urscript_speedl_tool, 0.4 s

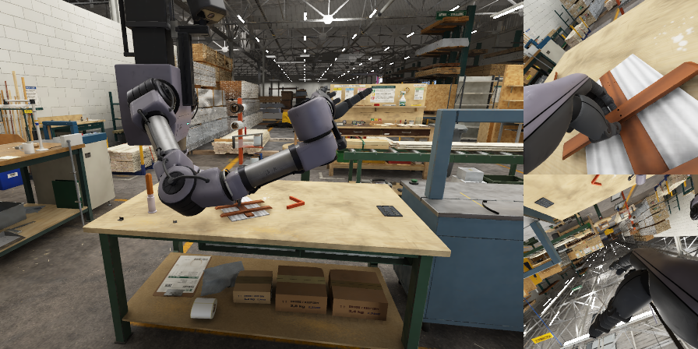R 227 3 756, 82 -40 42, -33 27 91, 96, tips 15 -12 123, 26 105 124, 5 106 125, -16 106 122, -40 102 103. L -138 588 1569, 1 100 1, 41 0 -91, 20, tips 15 -30 124, 22 -65 125, 5 -64 125, -12 -43 56, -28 -40 51. Base. Camera 1384, 0 26 97, 100 0 0

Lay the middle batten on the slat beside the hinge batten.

speedl(in_tool([0.000, 0.000, 0.000, 0.00, 0.00, 0.00]), a=5) # right
rq_move(0) # right
set_thumb([0.000, 0.000, 0.000]) # right
set_index([0.000, 0.000, 0.000]) # right
set_middle([0.000, 0.000, 0.000]) # right
set_ring([0.000, 0.000, 0.000]) # right
set_little([0.000, 0.000, 0.000]) # right
speedl(in_tool([-0.001, -0.003, 0.009, 0.02, 0.06, 0.02]), a=5) # left
rq_move(242) # left
set_thumb([0.003, 0.000, 0.002]) # left
set_index([0.000, 0.000, 0.000]) # left
set_middle([0.000, 0.000, 0.000]) # left
set_ring([0.000, 0.000, 0.000]) # left
set_little([0.000, 0.000, 0.000]) # left
set_base([0.000, 0.000, 0.000])
